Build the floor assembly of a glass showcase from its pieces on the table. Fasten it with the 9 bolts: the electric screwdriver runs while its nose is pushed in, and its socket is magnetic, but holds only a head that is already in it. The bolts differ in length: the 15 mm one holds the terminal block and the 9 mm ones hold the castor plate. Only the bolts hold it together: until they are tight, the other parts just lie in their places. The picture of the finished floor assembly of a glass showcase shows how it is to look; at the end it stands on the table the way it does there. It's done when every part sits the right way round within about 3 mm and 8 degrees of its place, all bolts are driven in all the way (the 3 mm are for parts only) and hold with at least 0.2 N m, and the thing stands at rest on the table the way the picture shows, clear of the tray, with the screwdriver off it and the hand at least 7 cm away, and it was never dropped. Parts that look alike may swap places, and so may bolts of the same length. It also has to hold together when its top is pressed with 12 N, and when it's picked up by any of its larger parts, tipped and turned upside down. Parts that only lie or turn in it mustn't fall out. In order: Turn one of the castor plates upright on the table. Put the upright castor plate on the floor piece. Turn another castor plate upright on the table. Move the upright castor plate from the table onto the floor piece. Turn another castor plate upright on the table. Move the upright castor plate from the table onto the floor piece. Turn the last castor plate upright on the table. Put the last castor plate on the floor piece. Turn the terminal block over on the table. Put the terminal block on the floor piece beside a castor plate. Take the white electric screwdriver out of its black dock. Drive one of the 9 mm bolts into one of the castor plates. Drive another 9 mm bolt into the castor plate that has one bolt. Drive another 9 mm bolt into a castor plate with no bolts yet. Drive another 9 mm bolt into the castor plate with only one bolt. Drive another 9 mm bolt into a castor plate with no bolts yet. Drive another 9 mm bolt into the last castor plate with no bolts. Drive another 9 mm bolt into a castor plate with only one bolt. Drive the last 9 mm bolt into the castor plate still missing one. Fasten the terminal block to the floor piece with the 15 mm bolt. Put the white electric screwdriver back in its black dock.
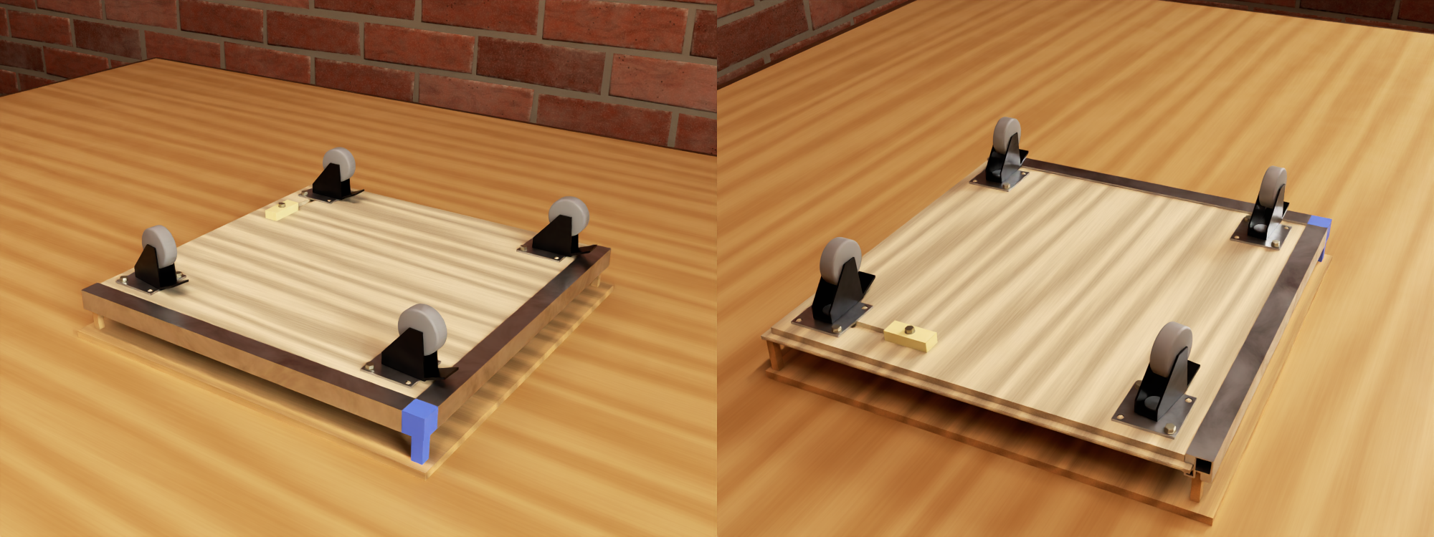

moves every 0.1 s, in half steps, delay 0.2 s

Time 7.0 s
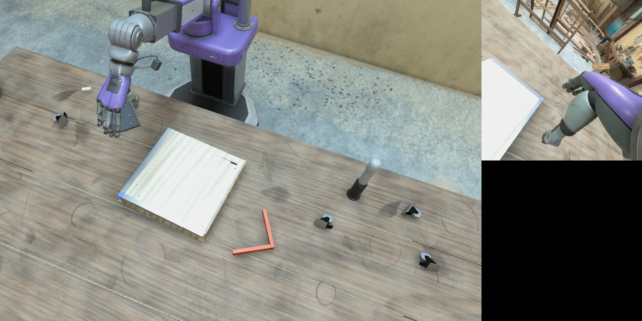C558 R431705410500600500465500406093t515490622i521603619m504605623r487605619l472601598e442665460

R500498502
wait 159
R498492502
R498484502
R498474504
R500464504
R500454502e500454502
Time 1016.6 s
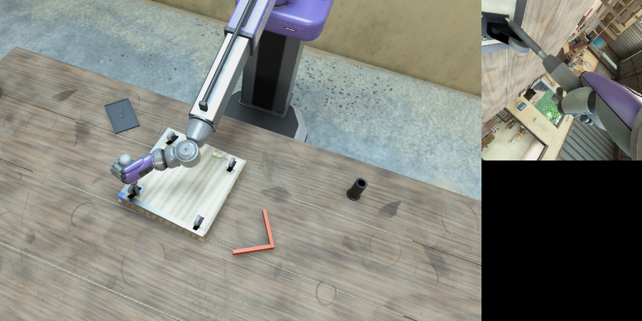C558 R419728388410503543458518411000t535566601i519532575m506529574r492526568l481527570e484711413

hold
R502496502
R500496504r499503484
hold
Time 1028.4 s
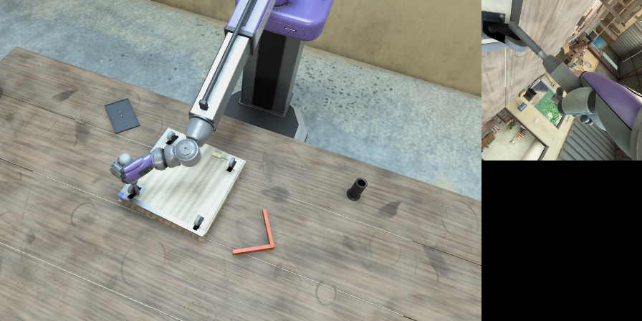C558 R420725387410504543458518411000t535566601i518532574m506529574r492526569l480527570e485708413

R504444518498504498500
R499448540496508500500t499502500
R488458565494512499500
R483470585494516499500
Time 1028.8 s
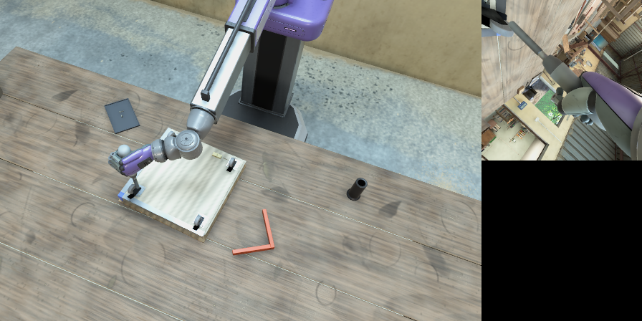C558 R420714391411505546456517412000t535565601i518532574m506529574r492526569l480527570e486698415

R478478594494520499500
R476480598494522499500
R472486598494522499500t499502498
R469494600496522500500
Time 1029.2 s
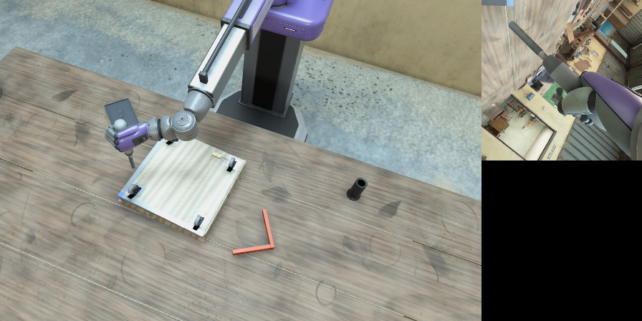C558 R416709410418507557445514418000t535565602i518532575m506529574r492526569l480527570e483694427

R471502600498524500500
R473510600498524498500
R476516598498524498500
R476520594498524500500
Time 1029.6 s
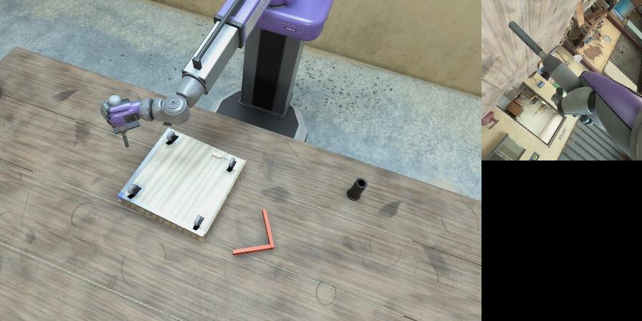C558 R411710432428508569432512428000t535565601i518532574m506529574r492526569l480527570e477694440

R474526590500526498500
R475530584500526498500r500502483
R475534584500526498500
R477540584502524498500
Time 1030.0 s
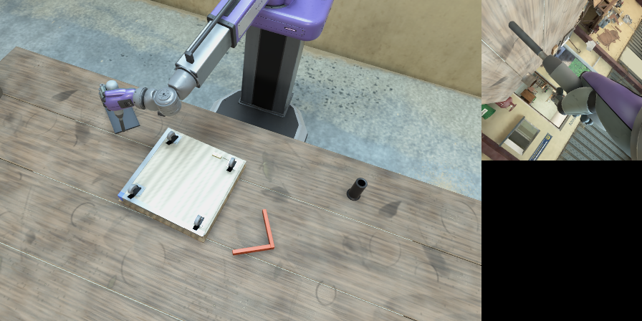C558 R406716452441508581420513441000t535565601i518532574m506529574r492526569l480527570e470699449

R477542580502522496500
R475542578502524496500
R478548572504522496500
R480556567504520496500r500503484
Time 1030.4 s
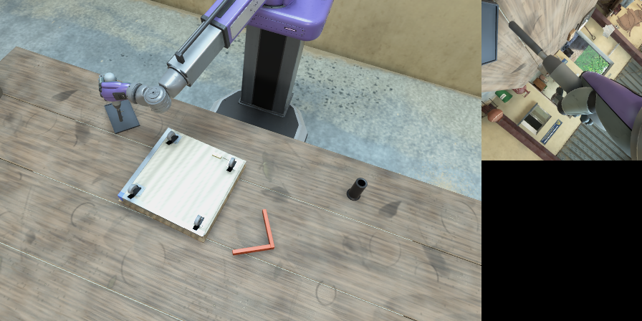C558 R401725469456507590412515456000t535565601i518532574m506529574r492526568l480527570e462706456

R483548553502516496500
R485532533502512496500
R491518517
Rr499502484
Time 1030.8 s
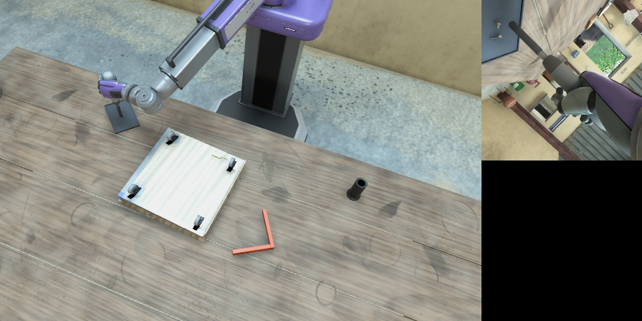C558 R398735481468504595407518468000t535565601i518532574m506529574r492526569l480527570e455716461

hold
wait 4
Rt499502500
hold
hold
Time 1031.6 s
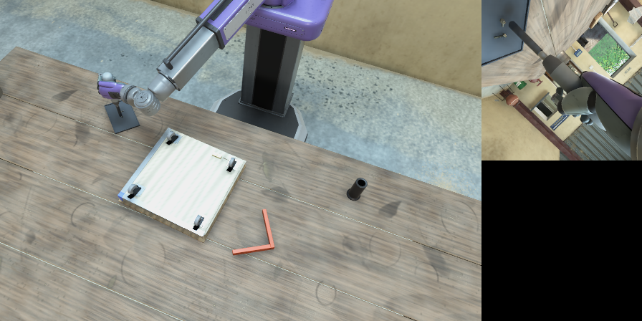C558 R397736481468504595407519468000t535565601i518532574m506529574r492526569l481527570e454716461

hold
hold
Rt498502498
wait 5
Rt499502499
hold
hold
hold
Rl502499480
hold
hold
hold
hold
Rr500503484
hold
Rl503500480
hold
hold
hold
hold
Rr499503484
hold
Rl502500481
R502498504498502500500
R501504510
R501508514
R501508510
R502508504
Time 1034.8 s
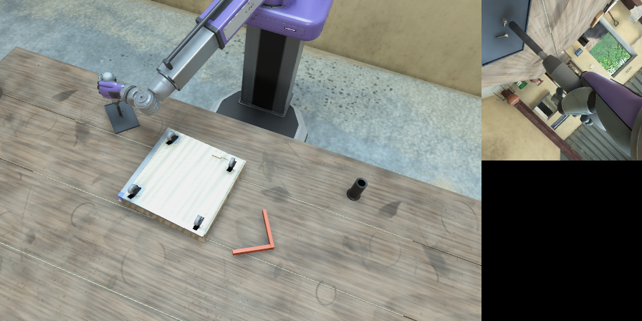C558 R398737483469504595407519469000t535565601i518532574m506529574r492526569l480527570e454717462

R502506502
R502504502
R500502502
R498500500498496500500
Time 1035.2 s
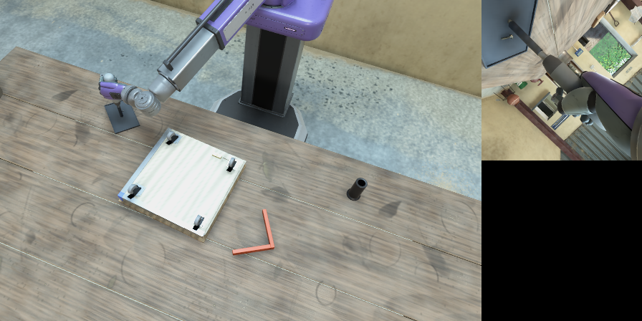C558 R398739483469504595407519469000t535565601i518532574m506529574r492526569l480527570e454719462

R492500497498484500500
R486500497498474500500
R484498497498468500500
R484498495500466500500
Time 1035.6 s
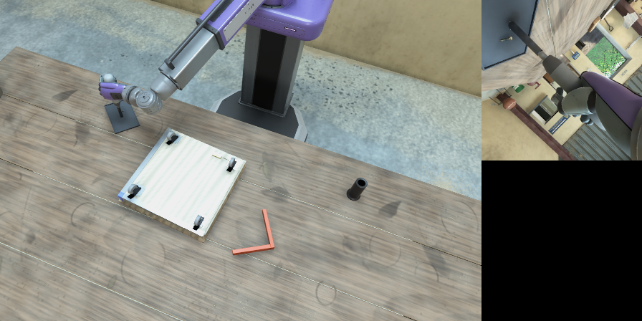C558 R396739482460505591411519459000t535565601i518532574m506529574r491526569l480527570e456719465

R487498493500466500500
R487498491500466500500
R487498489500466500500l502499481
R487498487500466500500t500502500
